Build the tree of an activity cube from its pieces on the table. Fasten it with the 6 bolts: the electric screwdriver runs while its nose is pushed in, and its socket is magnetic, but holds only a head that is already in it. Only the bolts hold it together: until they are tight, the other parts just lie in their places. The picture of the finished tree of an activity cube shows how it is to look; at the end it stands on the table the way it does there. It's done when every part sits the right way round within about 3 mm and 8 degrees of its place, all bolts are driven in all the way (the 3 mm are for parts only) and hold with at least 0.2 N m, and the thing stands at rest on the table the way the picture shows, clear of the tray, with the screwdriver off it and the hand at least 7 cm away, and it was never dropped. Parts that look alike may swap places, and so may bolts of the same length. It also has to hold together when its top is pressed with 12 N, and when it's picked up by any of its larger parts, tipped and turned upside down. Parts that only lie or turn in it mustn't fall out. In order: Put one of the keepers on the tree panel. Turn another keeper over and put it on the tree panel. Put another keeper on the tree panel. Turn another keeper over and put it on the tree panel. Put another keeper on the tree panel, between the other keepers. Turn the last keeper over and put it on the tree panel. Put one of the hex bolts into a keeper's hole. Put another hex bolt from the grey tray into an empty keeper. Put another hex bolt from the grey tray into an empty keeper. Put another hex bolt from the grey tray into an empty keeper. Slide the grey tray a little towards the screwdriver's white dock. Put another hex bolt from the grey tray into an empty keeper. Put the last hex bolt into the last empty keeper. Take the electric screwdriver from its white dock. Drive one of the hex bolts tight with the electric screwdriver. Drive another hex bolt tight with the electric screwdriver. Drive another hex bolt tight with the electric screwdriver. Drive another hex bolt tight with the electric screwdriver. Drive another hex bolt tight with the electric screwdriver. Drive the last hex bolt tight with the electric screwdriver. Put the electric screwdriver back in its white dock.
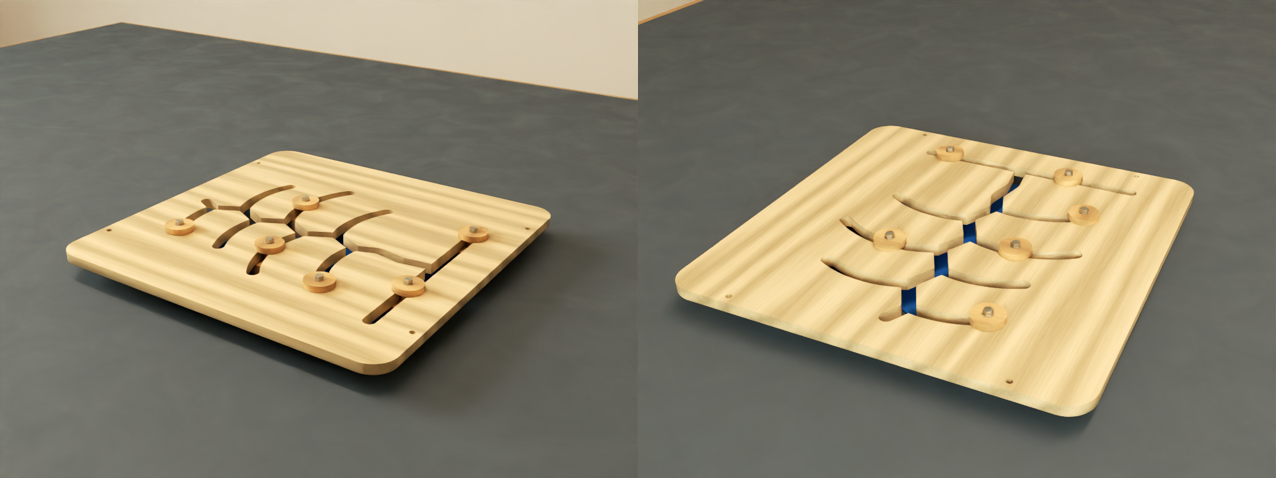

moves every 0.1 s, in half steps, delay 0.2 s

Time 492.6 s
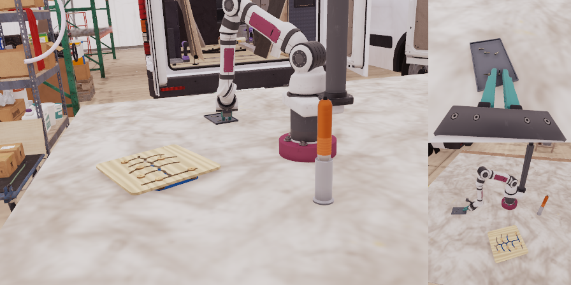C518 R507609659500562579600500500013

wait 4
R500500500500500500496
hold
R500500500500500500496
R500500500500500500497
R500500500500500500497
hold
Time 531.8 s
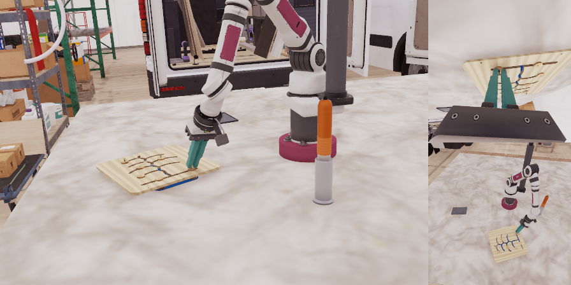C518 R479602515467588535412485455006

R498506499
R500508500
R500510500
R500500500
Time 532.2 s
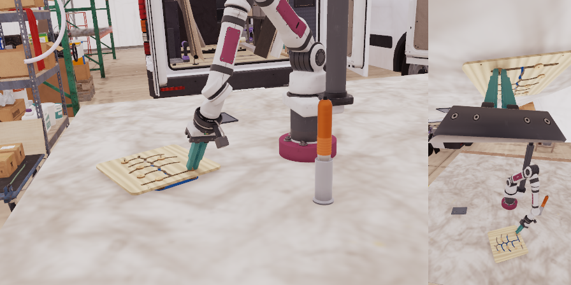C518 R479603515467587535412485455006

hold
hold
hold
hold
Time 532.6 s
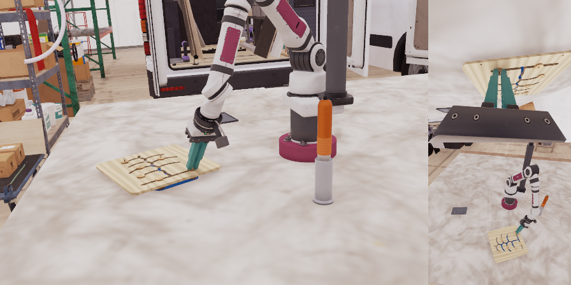C518 R479603515467587535412485455006

hold
hold
hold
hold
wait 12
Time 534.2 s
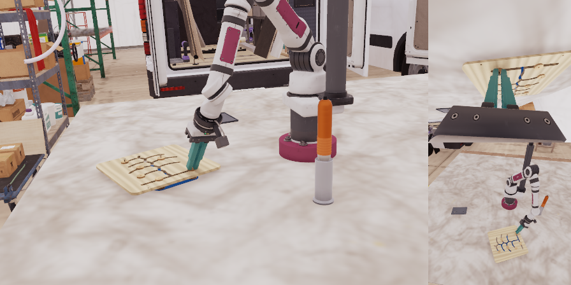C518 R479603515467588535412485455006

hold
hold
hold
hold
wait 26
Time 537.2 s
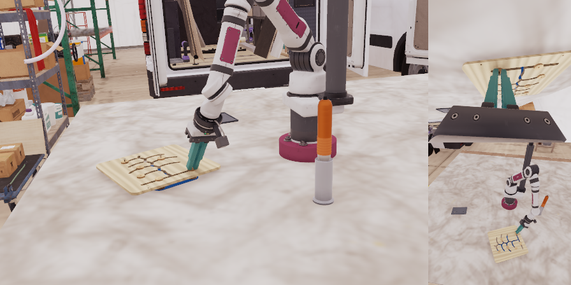C518 R479603515467588535412485455006

R500500500500500500507
hold
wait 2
R500496500
R502490504500502500500
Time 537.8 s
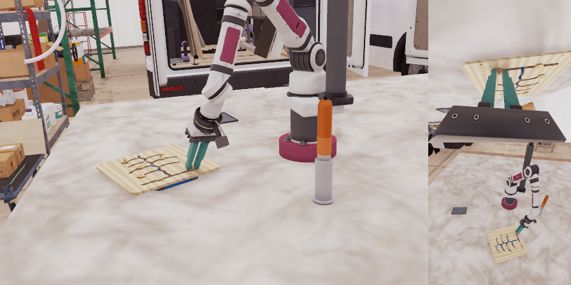C518 R479603515467588535412485455013

R502482513496508499500
R504478527493514496500
R505476544488520495500
R508478562484526494500
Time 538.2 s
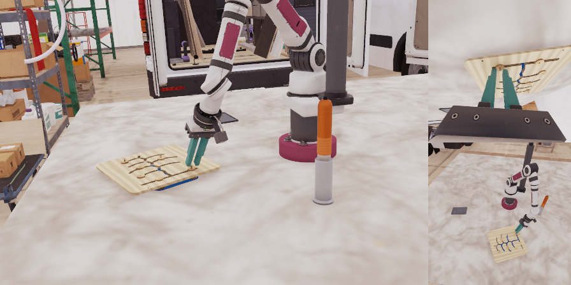C518 R480599518470589534410485460013

R510480579481532492506
R511482590476538491500
R511484596474542494500
R513488600474542497500
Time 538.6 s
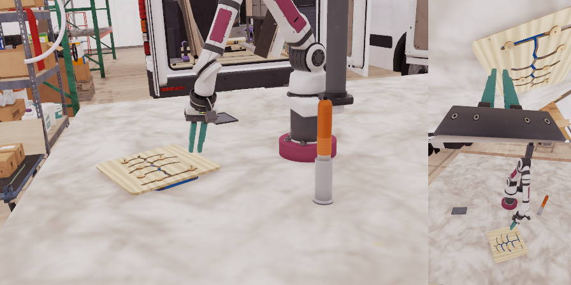C518 R482595534482595525402486484019

R513492603476542498500
R512494604474542499500
R512498604475540502500
R510500603476540503500
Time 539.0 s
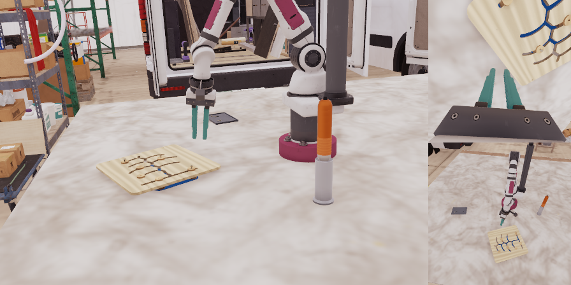C518 R485593556489599508402488518019

R512502604476540503500
R515502604476540506500
R514502601478540510500
R514504598480540512500
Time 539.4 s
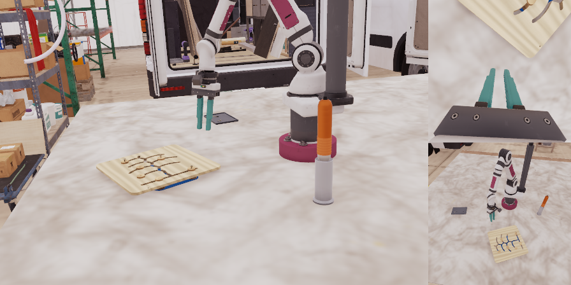C518 R487593578485598491413491548019

R511506598478540513500
R511508598480540514500
R514508598481538516500
R516510602482538519500
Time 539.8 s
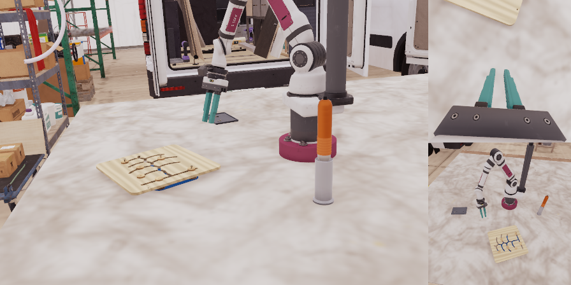C518 R490594600470593480432494573019

R516512605483540520500
R519512605486540522500
R518514606488540524500
R514518608489540525500
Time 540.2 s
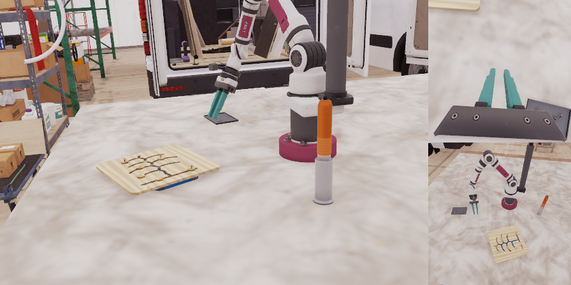C518 R494596622451585479456497590019

R511520601489540525500
R511520593493536523500
R511520580498532521500
R510520569497528519500
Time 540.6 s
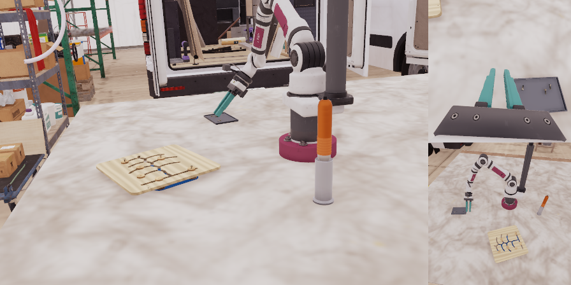C518 R497600643432572489483499599019

R509520555498522514500
R508522541501516511500
R504520527501512508500
R498516514500508506500
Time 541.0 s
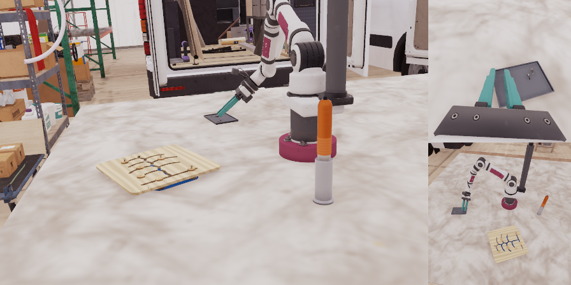C518 R500604656423564499499500600019

R498510506
hold
hold
R499500502
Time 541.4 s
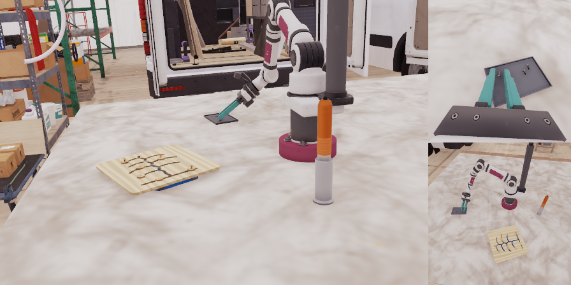C518 R499606657422562502503500600019

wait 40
R500500500500500500494
R500504500
R500510500
R500512500500500500504
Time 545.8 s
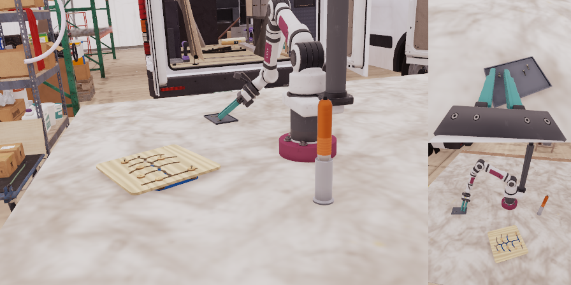C518 R499607658422562502503500600019

R501510498
R501510498
R500510500
R500514500
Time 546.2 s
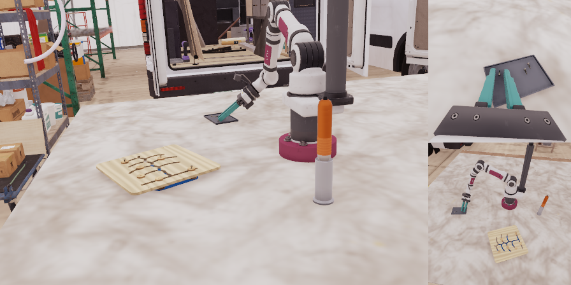C518 R499609658421562502503500600013

R500500500500500500500
R500500497
hold
hold
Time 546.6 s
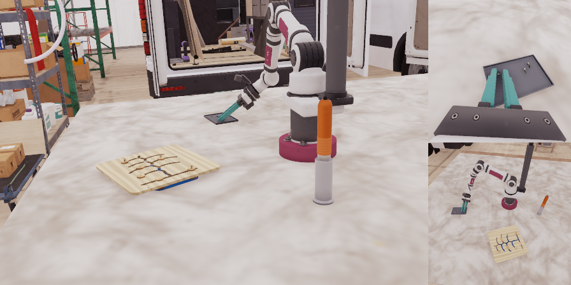C518 R499608658421561503503499600013

hold
R500500500498500499496
hold
R500500500500500500496
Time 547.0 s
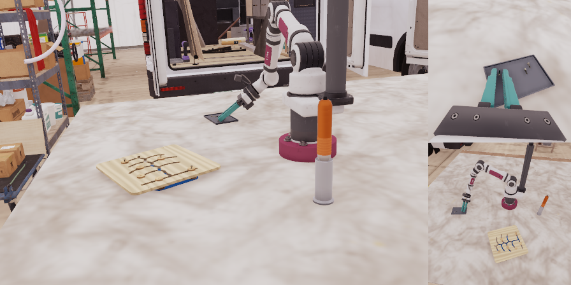C518 R499609658421561502503500600013

R500500500500500500497
hold
hold
hold
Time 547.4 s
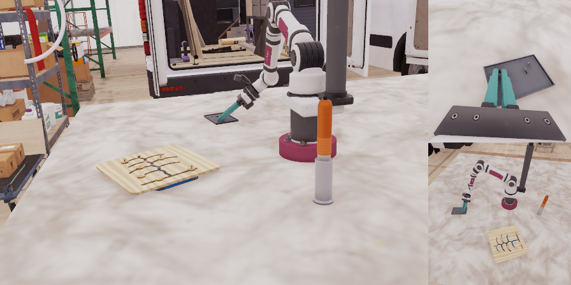C518 R499609658421562502503500600006

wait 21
R500496500
R498490496
R495482488501498498500
R491474477501494493500
R484468463500488487500
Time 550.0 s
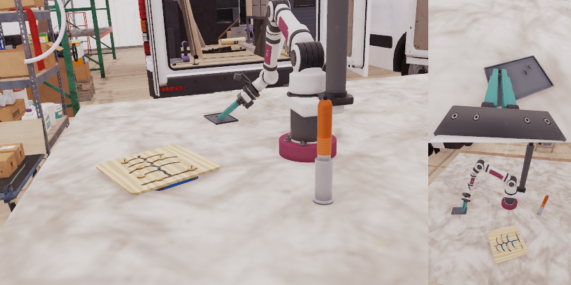C518 R499607656422562502502500600006

R477468447500484482500
R471470431500480479500
R469472419502476476500
R466474414503474474500
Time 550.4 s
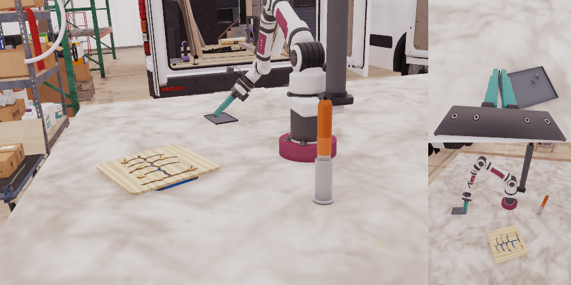C518 R494600645430572495492499600006

R463476411503474474500
R461480410505474475500
R460484408508474475500
R460484408508474475500
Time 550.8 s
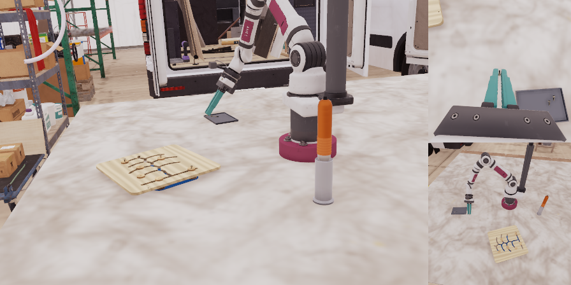C518 R486595626447584487474499596006

R461484407508474475500
R462486408509474476500
R461490410511474478500
R458492410512474479500
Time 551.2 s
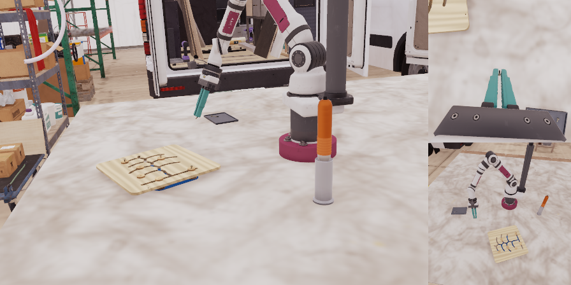C518 R477591604469594486454498589006

R457492411514474478500
R457490411515476479500
R458490410514476480500
R458492410515474482500
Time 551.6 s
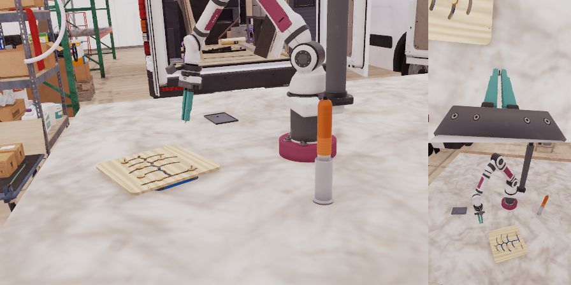C518 R469589588485599492440497580006

R460496411517474483500
R461498412517476483500
R463500411519476484500
R464502409520474486500
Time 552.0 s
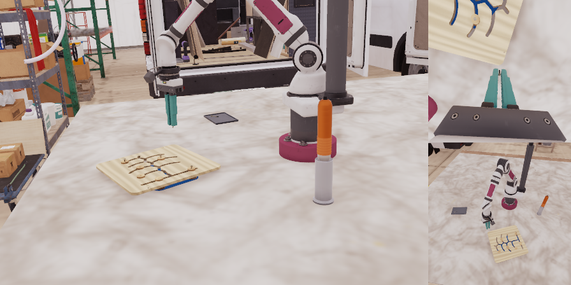C518 R460588569500600505425497567006

R464506412520474486500
R464510412522474487500
R464514409523476488500
R467518412522476490500
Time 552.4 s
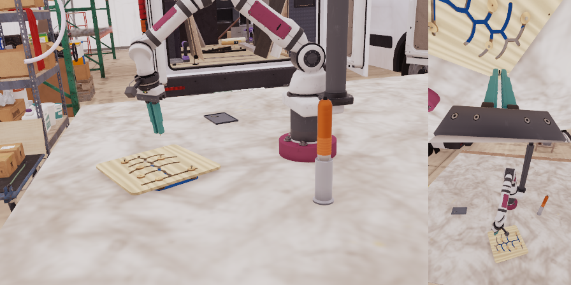C518 R452589549509597522414496550006

R469522422518478491500
R471522431515480494500
R475522443514484496500
R479524454513486498500
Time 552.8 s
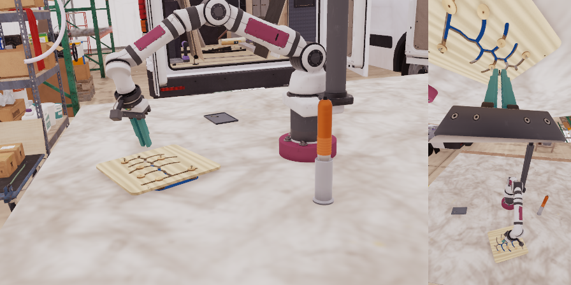C518 R445593532511592538407496535006

R486526467510490498500
R491524479504494498500
R493520489
R495514496500498500500
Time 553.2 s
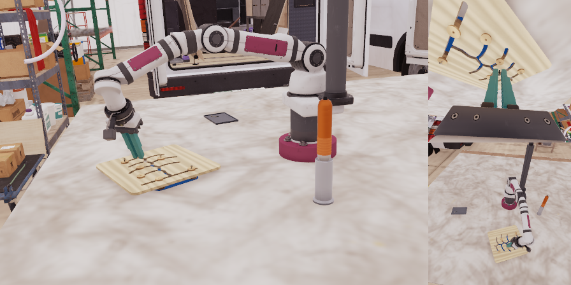C518 R442597525510588546404496528006

hold
hold
hold
hold
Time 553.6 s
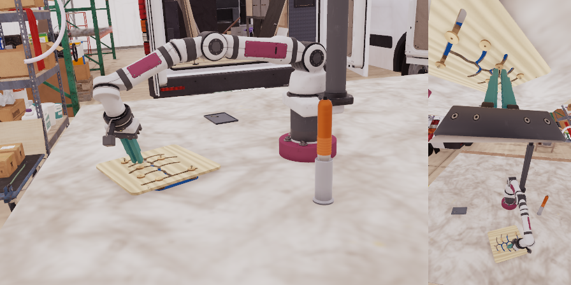C518 R442599524510588546404496527006

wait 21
R502504501
R502508501
R500510500
R500510500
R501508498
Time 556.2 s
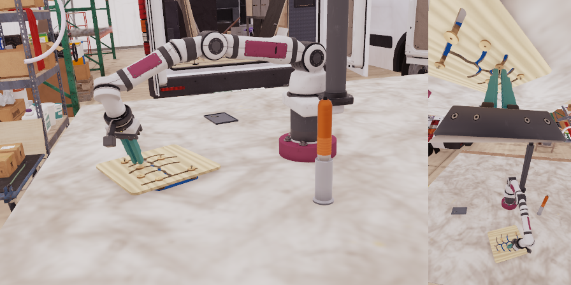C518 R442600524510588546404496527006

R503508500
R502508501
R500508500
R500508500
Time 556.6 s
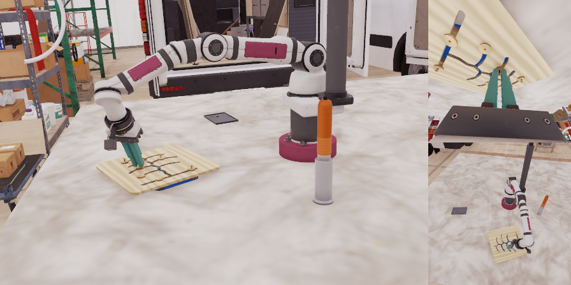C518 R442602524510588546404496527006

R502508501
R502512501
R500500500
hold
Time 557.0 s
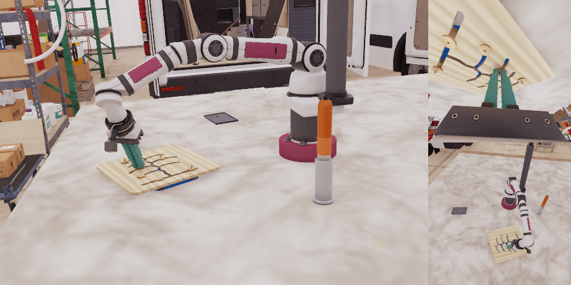C518 R442603524509588546404496527006

hold
hold
hold
hold
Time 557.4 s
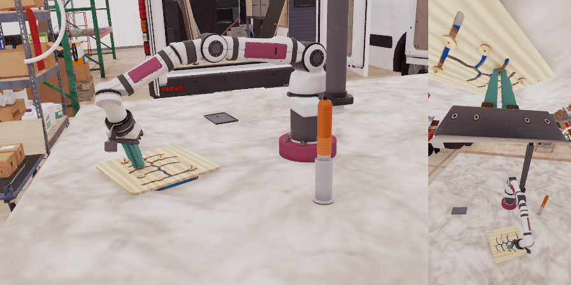C518 R442603524510588546404496527006

hold
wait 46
R500500500500500500507
hold
hold
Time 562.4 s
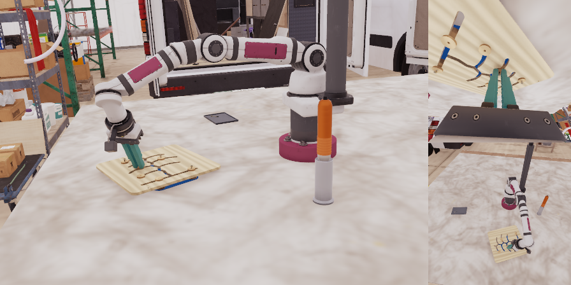C518 R442603524510588546404496527006

hold
hold
R500494503
R502488507500498500500
R507484514499492502500
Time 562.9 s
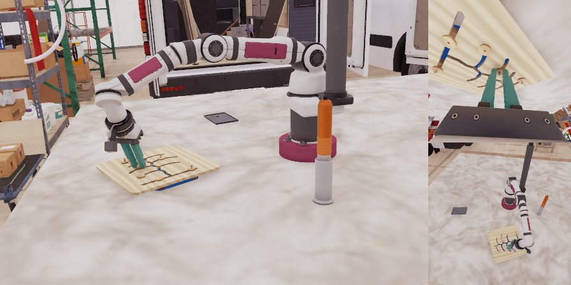C518 R442603524510588546404496527013

R512480523497486500500
R519478540496480499500
R528480557494474500509
R535484574492464501500
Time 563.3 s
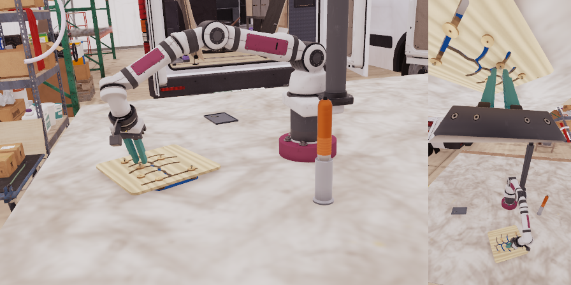C518 R444599528506589545402496520013

R543486583490458499500
R547488590491456498500
R545490593493456496500
R545492593491456495500
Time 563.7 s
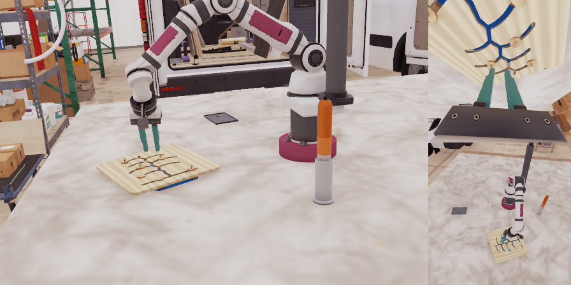C518 R452596545493592538400496492022

R548494592491454495500
R546496591494454495500
R545498593495456493500
R542498590495458493500
